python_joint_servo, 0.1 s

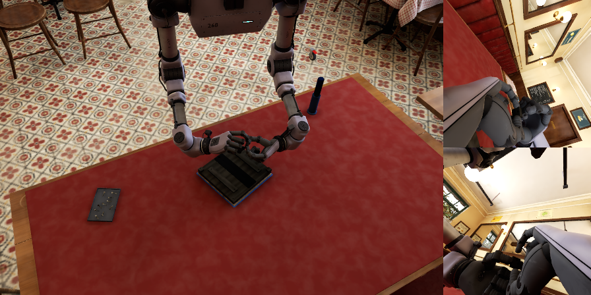R joints -13 -1 93 117 -71 -102, 352 12 217, 34 90 -27, 22 20 96, 18, tips 15 23 108, 23 69 109, 5 44 72, -11 40 64, -27 38 57. L joints -9 1 88 103 -74 4, 346 5 216, -30 -90 30, -92 36 15, 4, tips 15 -34 108, 22 -61 110, 5 -45 63, -12 -43 56, -28 -40 51. Torso joints 588. Base. Camera 1145 -240 1205, -63 12 -77, 19 98 0
right.servo_j([-0.236, -0.009, 1.624, 2.036, -1.239, -1.785])
right.gripper.move(0.018)
right.move_thumb(0.015, 0.023, 0.108)
right.move_index(0.023, 0.069, 0.109)
right.move_middle(0.005, 0.044, 0.072)
right.move_ring(-0.011, 0.040, 0.064)
right.move_little(-0.027, 0.038, 0.057)
left.servo_j([-0.151, 0.012, 1.534, 1.799, -1.287, 0.062])
left.gripper.move(0.004)
left.move_thumb(0.015, -0.034, 0.108)
left.move_index(0.022, -0.061, 0.110)
left.move_middle(0.005, -0.045, 0.063)
left.move_ring(-0.012, -0.043, 0.056)
left.move_little(-0.028, -0.040, 0.051)
torso.move(0.588)
base.move(0.000, 0.000, 0.000)

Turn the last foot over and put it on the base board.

right.servo_j([-0.257, 0.034, 1.653, 2.078, -1.231, -1.779])
right.gripper.move(0.017)
right.move_thumb(0.015, 0.024, 0.108)
right.move_middle(0.005, 0.044, 0.074)
right.move_ring(-0.011, 0.040, 0.065)
right.move_little(-0.027, 0.038, 0.059)
left.gripper.move(0.000)
left.move_thumb(0.017, -0.046, 0.102)
left.move_index(0.021, -0.049, 0.103)
left.move_middle(0.005, -0.044, 0.063)
left.move_little(-0.027, -0.040, 0.051)
